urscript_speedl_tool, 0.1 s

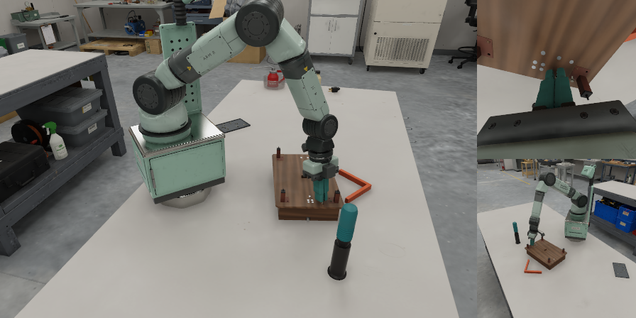R 238 611 777, 9 98 -16, 88 -1 47, 5. Camera 697, -1 52 85, 100 2 0

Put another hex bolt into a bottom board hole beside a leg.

speedl(in_tool([0.000, 0.000, 0.000, 0.00, 0.00, 0.00]), a=5)
rq_move(255)
